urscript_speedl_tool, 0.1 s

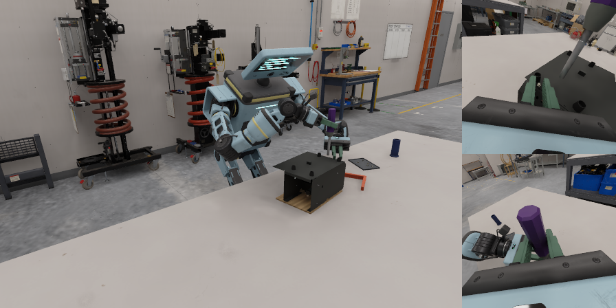R 414 311 1153, 93 38 -3, -3 0 -100, 28. L 451 460 1163, -25 31 -92, -97 -1 26, 14. Base. Camera 624, -1 35 94, 100 4 0

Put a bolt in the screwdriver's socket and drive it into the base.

speedl(in_tool([0.000, 0.000, 0.000, 0.00, 0.00, 0.00]), a=5) # right
rq_move(255) # right
speedl(in_tool([0.000, 0.000, 0.000, 0.00, 0.00, 0.00]), a=5) # left
rq_move(222) # left
set_base([0.000, 0.000, 0.00])
